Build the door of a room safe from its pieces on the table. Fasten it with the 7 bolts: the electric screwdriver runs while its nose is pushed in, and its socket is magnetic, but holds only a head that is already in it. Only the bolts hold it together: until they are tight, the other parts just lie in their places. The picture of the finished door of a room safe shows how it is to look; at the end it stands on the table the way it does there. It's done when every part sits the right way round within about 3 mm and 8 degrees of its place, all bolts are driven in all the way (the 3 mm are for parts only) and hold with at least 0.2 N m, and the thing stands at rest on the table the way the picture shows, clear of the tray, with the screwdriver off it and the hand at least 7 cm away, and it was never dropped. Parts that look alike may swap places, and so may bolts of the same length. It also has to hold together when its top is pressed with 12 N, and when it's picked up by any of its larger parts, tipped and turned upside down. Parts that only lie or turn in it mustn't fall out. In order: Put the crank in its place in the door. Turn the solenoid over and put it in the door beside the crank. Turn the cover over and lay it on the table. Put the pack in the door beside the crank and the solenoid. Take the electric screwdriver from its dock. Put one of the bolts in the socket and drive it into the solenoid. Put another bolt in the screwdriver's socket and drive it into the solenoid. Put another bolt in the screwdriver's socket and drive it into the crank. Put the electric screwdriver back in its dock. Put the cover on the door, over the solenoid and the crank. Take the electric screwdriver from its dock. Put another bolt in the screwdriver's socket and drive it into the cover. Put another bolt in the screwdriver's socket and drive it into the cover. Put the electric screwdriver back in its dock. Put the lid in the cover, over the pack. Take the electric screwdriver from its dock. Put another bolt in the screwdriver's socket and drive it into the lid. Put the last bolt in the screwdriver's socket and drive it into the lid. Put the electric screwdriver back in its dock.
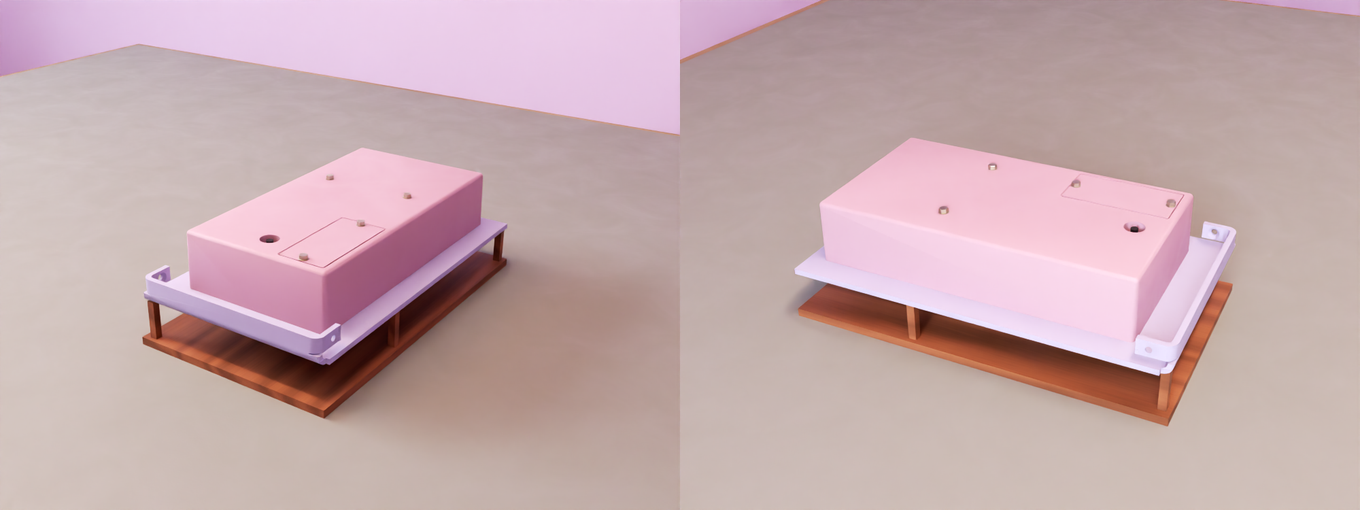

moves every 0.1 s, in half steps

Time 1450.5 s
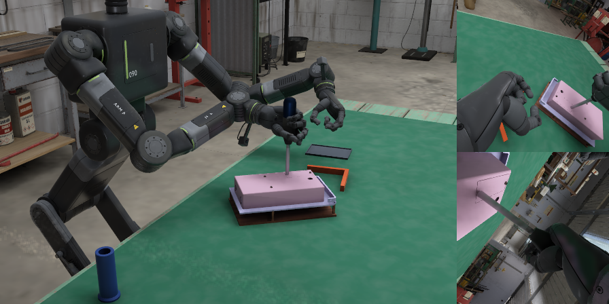C521 R544623595528506404595509528000t517544623i524551625m506550624r490537575l477536572e448627588 L570633648448558437416479550008t517470607i518437608m507456574r490460566l479461559e507627712

hold
R497506500
R497504500
hold
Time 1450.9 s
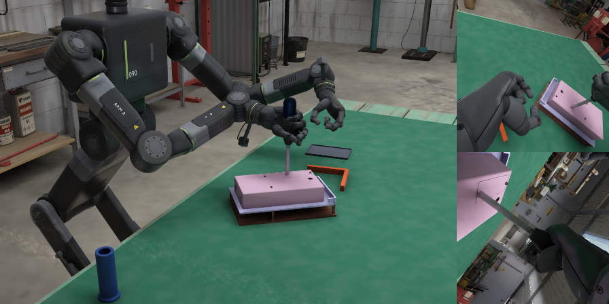C521 R544623595528506404595509528000t517544623i524551625m506550624r490537575l477536572e448628588 L570633648448558437416479550008t517470607i518437608m507456574r490460566l479461559e507627712

R497504500
hold
hold
hold
